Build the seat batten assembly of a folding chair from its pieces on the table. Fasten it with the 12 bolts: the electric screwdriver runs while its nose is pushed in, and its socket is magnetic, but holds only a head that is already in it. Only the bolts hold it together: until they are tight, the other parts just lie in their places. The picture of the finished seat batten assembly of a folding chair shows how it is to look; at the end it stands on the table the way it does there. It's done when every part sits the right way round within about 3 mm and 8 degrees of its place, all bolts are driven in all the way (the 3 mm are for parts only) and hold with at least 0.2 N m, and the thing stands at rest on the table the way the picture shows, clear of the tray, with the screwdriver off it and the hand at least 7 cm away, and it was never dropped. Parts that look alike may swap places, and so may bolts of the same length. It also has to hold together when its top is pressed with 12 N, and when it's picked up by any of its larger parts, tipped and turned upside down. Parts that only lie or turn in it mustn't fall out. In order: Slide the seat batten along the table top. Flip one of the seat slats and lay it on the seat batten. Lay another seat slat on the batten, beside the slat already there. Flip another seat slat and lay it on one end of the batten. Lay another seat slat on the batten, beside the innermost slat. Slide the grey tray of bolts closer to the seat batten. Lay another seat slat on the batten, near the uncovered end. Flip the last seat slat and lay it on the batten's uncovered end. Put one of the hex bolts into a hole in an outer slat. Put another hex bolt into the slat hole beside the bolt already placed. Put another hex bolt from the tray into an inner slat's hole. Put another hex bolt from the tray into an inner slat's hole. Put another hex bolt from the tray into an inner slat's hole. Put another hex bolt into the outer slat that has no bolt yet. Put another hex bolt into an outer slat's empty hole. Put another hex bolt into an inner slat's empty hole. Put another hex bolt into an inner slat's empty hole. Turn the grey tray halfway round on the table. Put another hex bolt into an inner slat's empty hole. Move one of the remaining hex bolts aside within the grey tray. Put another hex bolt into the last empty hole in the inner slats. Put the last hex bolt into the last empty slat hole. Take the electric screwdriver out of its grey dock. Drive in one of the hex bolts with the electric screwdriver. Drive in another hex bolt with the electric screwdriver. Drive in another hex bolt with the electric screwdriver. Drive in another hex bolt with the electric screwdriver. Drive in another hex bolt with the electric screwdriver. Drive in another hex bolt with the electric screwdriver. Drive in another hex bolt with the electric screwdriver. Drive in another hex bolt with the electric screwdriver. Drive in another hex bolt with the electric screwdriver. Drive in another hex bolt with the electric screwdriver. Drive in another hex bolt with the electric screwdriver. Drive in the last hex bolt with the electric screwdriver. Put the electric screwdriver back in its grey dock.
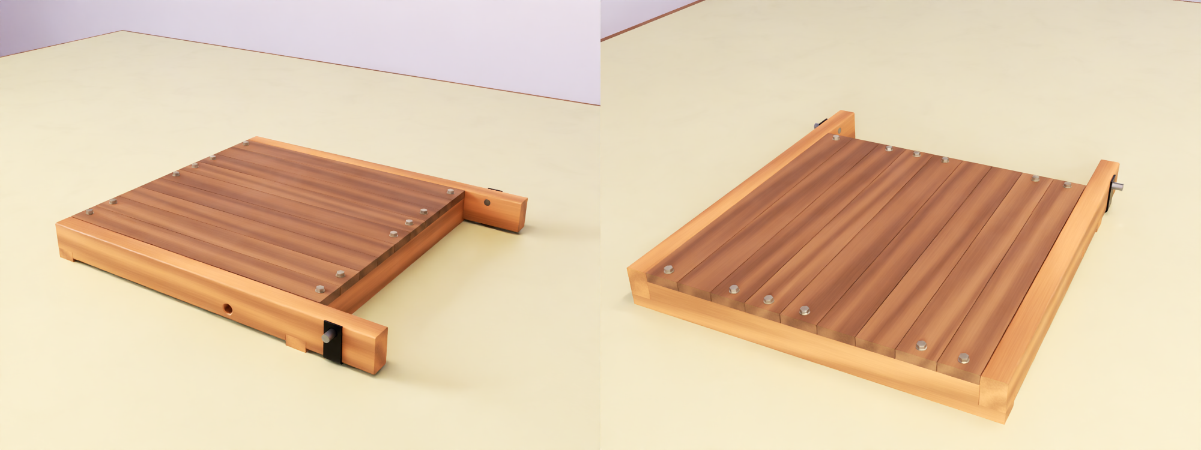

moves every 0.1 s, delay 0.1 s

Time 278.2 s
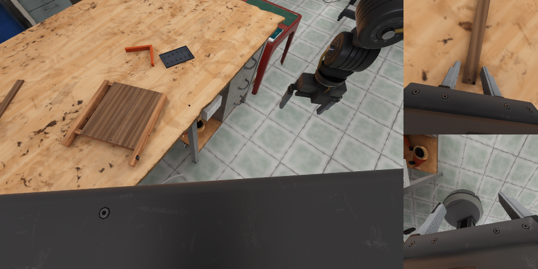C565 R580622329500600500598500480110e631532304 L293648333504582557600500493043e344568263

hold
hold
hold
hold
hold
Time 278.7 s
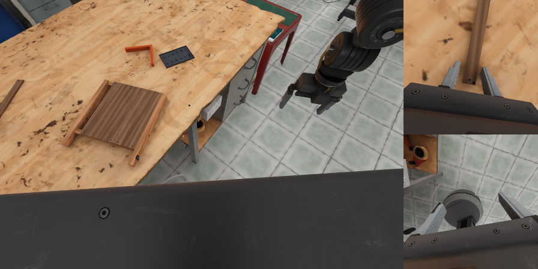C565 R580621329500600500598500480110e631532304 L293648333504582557600500493043e345567263

hold
L501499500500500500472
hold
hold
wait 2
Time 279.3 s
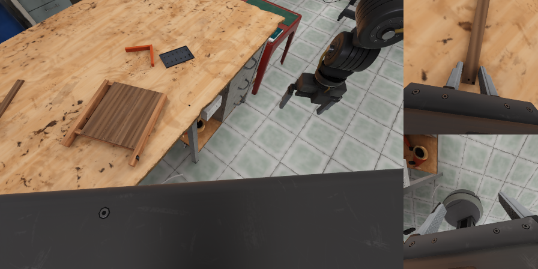C565 R580621329500600500598500480110e631532304 L294648333504582557600500493026e345567262

hold
hold
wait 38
R495500502501500503500 L500497499
R488499504502501507500 L502493499
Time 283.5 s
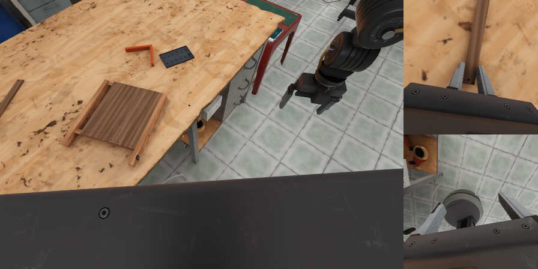C565 R579622329498600501598502480110e632532304 L294648333504582557600500493026e344567262

R478497507504502513500 L508487500501500499500
R469496510507503519500 L515482501501501497500
R459496514509503525500 L526480500500502494500
R452496517510504529500 L536480500500502492500
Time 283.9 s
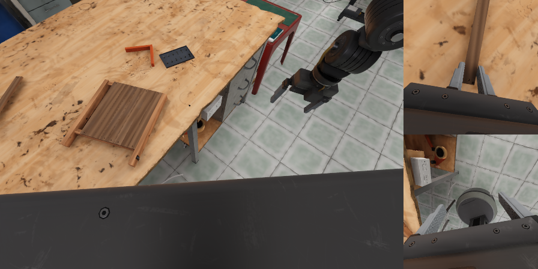C565 R567620334474596510594528478110e637537299 L300642333508582557600496492026e342561255

R448494519511504532500e516527482 L546481499500503490500
R448491519511504533500 L552481499501503489500
R447488520511505533500 L555483498501504488500
R447487521511505533500 L555485498500504488500
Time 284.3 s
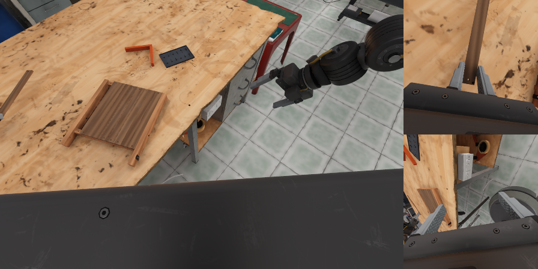C565 R545617342436573525570568480110e641548294 L320634333521579557598482488026e339555243

R448487522511505533500 L555486498500504487500
R452487522511505533479e489542507 L554486498500503488500
R452487519511505533500 L556484499500503487500
R455487516511505531460 L557483499500504488500
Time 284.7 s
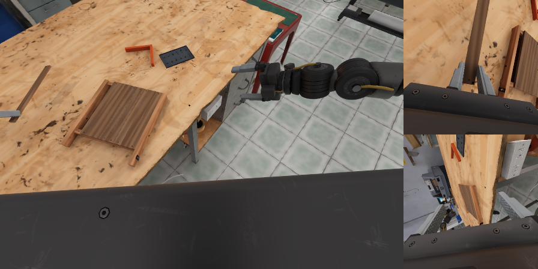C565 R524612350414533538532594489107e637566297 L342628332537575555593466485026e338552237

R458489514510504526460 L559483499500504488500
R463490513507504520467 L558483499501504488500
R468493511505503513500e471528516 L556485500501504487500
R472496511503502508500 L556487501500504487500
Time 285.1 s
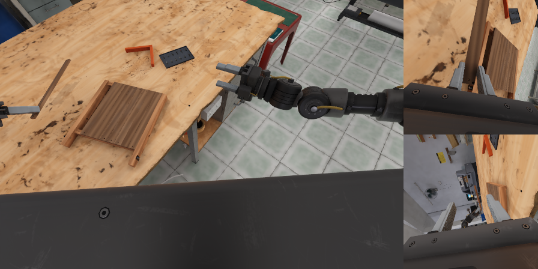C565 R508608356410503544502600499060e625583304 L367621331552567553585451479026e338550235

R480498510 L554488501499503487500
R485499508500500501500 L556488501499503487500
R493499504 L556490500498504487500
R497500501 L558492500497505486500
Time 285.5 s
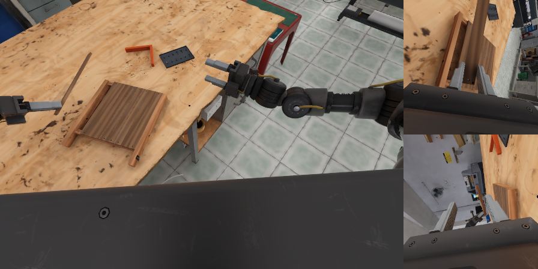C565 R502607359411500545500600500060e619585308 L389617331565558549574436477026e338552237

L557491500495505486500
L556490500494505486500
L555490499494504486500
L556492497493505485500e504512524
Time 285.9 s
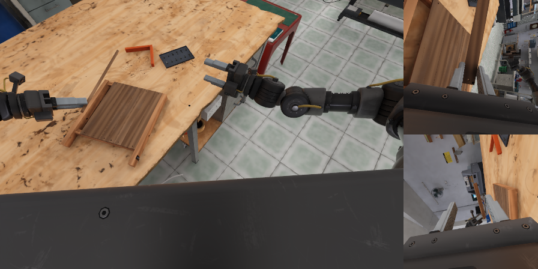C565 R502607359411500545500600500060e619585308 L410613331577548541560423478026e339556243

L555493497493505486500
L555492498494505486500
L556494498494505486500
L555494499493504486500
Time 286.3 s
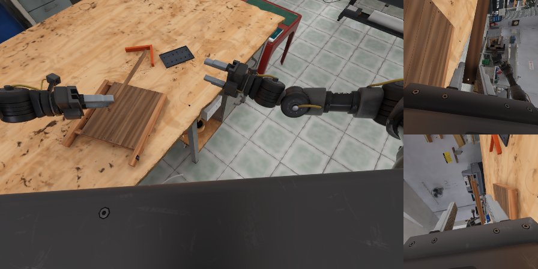C565 R502607359411500545500600500060e619585308 L437610330590533530539409484026e342564257

L556495499493504486500
L558496499494505485500
L558496499494505485500e522530534
L554497499493504486500
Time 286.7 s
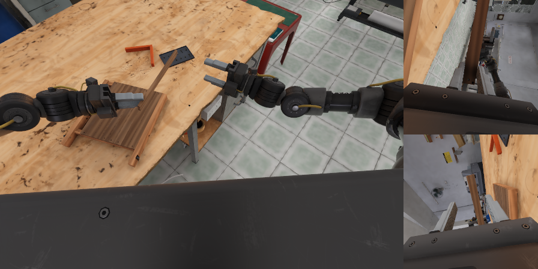C565 R502607359411500545500600500060e619585308 L458608330596518522521403490026e348573267

L548496498494504488500
L541496497495504489500
L530496498497502491500
L520499499498501494500
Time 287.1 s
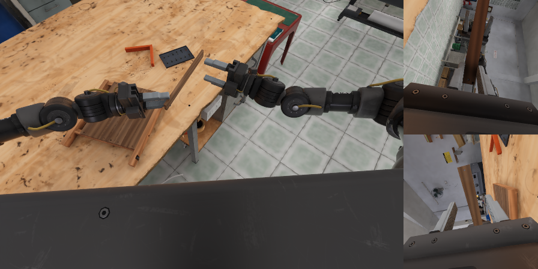C565 R502607359411500545500600500060e619585308 L478607329599502515502400499026e360587280

L510500500
L503500499499500499500
hold
hold
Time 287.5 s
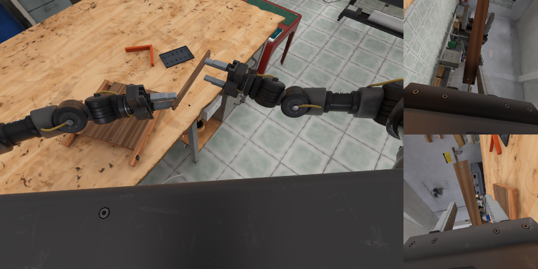C565 R502607359411500545500600500060e619585308 L481607329599500515500400500026e362589281

hold
hold
B500500503
R496500499500499500500 L497500500 B500500511
R488500499500498500500 L491500499500498500500 B500500522
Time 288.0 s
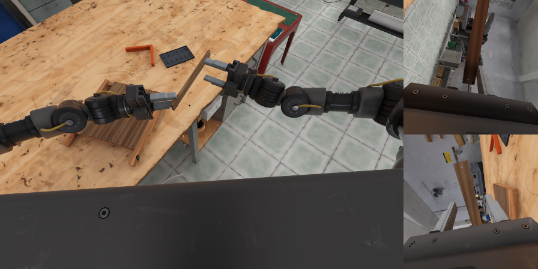C565 R501607359410500544500600500060e619585308 L480607329599500515500400500026e361589281

R480499500500496500500 L484500497500496500500 B500500533
R475499500500495500500 L481500495500495500500 B500500544
R475499499500495500500 L481500495500495500500 B500500553
R477500498500496500500 L483500495500496500500 B500500560
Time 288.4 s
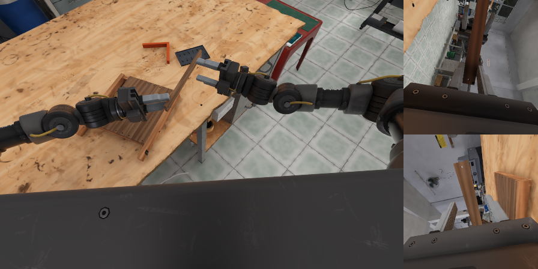C565 R493607359408499539499600500060e613586312 L474607327598500521500400500026e357587274

R481500498500496500500 L485499496501496499500 B500500567
R483499498500497500500e487498509 L487499496501496499500 B500500572
R485499498500497500500 L489500496500497500500 B500500576
R487500498500497500500 L490500496500498500500 B500500580
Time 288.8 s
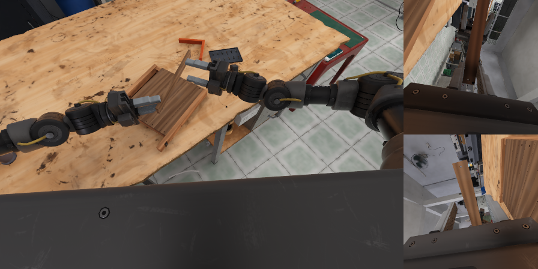C565 R485607359406499534499600500060e607586316 L468607326597500526500400500026e353585269

R491501499 L493500497500498500500 B500500580
R495500499 L496499498 B500500581
B500500579
R502500499 L501500500 B500500574
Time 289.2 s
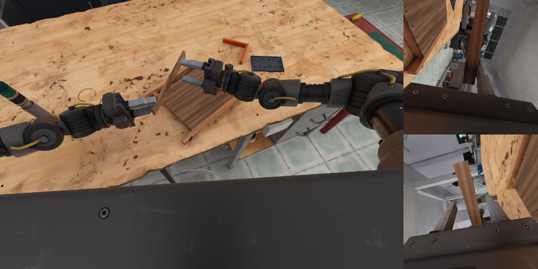C565 R482607358405499532499600500060e608587314 L466607325596500528500400500026e353585271

R506500500 L505500502500501500500e502499507 B500500569
R510500501500502500500 L508500502500502500500 B500500562
R514500502500503500500 L511499503500503500500 B500500555
R517500502500503500500 L512500503500503500500 B500500546
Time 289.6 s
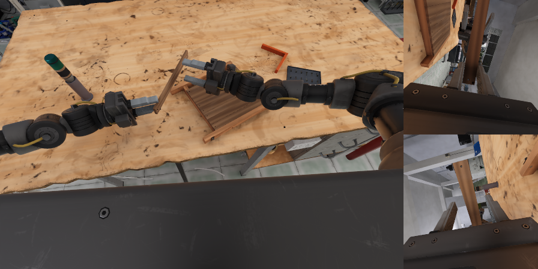C565 R486607359406500535499600500060e608586315 L468607326597500525500400500026e353585270

R519499501500504500500 L514500504500504500500 B500500536
R521499501500504500500 L516500504500504500500 B500500526
R523500502500505500500 L518499504500505500500 B500500514
R525500501500505500500 L520499504500505500500
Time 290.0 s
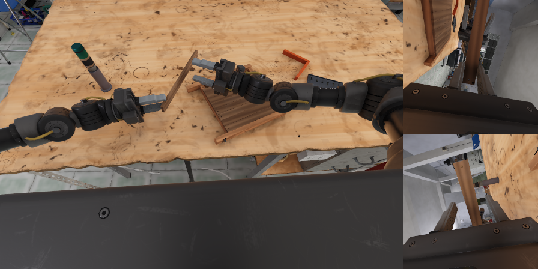C565 R494607359408500540500600500060e614586311 L475607327598500519499400500026e358587276

R523500500500504500500e516496490 L518500504500504500500
R517500500500503500500 L514500503501503500500
R509499500 L507500501
R503500499500501500500 L502500500500501500500
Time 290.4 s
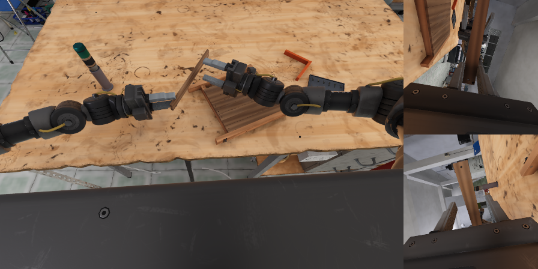C565 R501607359410500544500600500060e619585308 L480607329599499515500400500026e361589281

L500500500
hold
hold
hold
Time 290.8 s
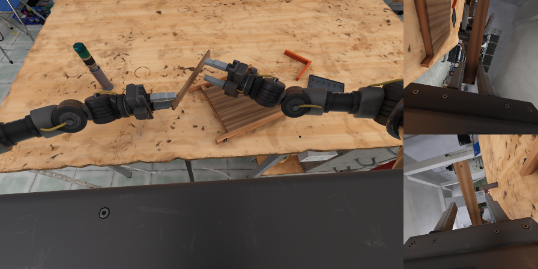C565 R502607359411500545500600500060e619585308 L481607329599500514500400500026e362589281

R500500500
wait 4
R500500500500500500490
R498499501
R496499502500500500480
R493499504
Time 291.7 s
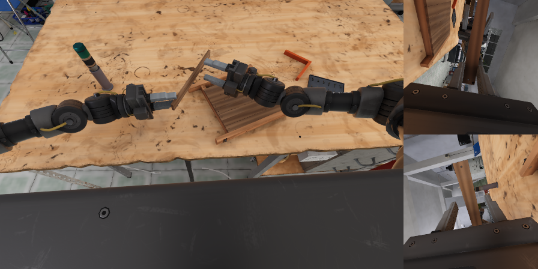C565 R501607360411500545500600500041e619585308 L480607329599500514500400500026e361589281

R490499505
R491499505
R494500503
R497500502
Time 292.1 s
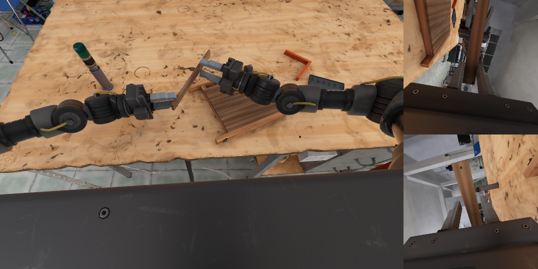C565 R498607362411500545500600500040e616586310 L481607329599500514500400500026e362589281

hold
R500500500
hold
hold
R500500500500500500475
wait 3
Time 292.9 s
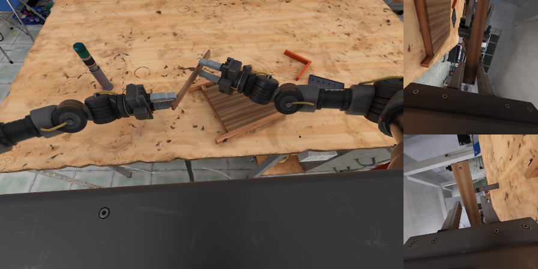C565 R497607362411500545500600500033e615586310 L480607329599500514500400500026e362589281

hold
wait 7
L500500500500500500522
hold
hold
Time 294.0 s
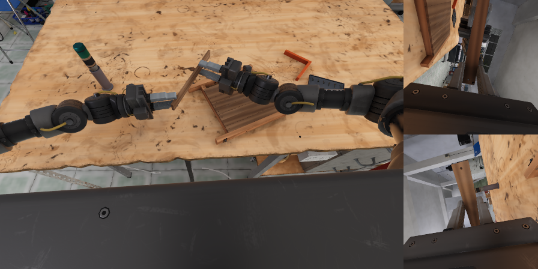C565 R497607362411500545500600500026e615586310 L480607329599500514500400500026e362589281

hold
hold
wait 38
L500500500500500500505
L497500500
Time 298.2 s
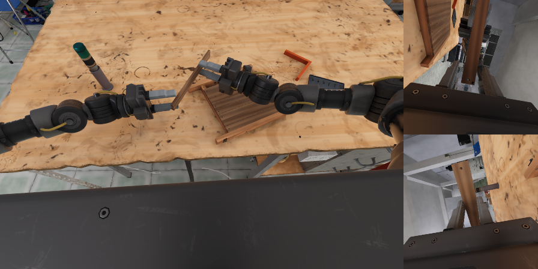C565 R497607362411500545500600500026e615586310 L480607329599500514500400500048e362589281

L492500501500500500507
L484500502
R501500501499500499500 L477501502500500501504
R505503504496502496500 L470502502499500506500
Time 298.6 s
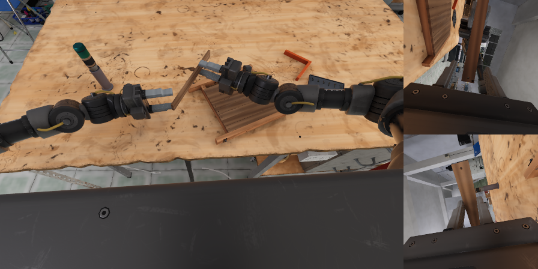C565 R497607362411500545500600500026e616586310 L476607329599500514500400500059e358587278

R509506508493504493500 L464503502498499511500
R514511512488505488500 L460505498496498518500
R519515516484507484500 L459509494494498524500
R524516519481509481500 L458512492493498529500
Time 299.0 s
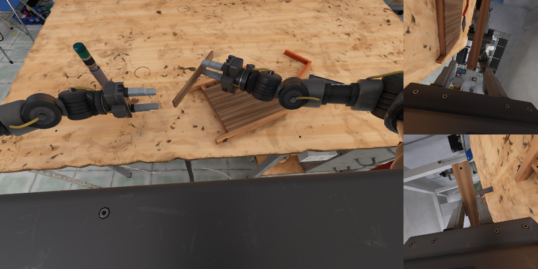C565 R502610366414517549512598486026e619577312 L461609329597520516519402505059e350573272

R527516519479510480500 L457513493492498531504
R530516521478510478500e493450518 L455513493492497533500
R531516520478510478500 L455512492492497534500
R531516520478510478500 L454511491491497534497
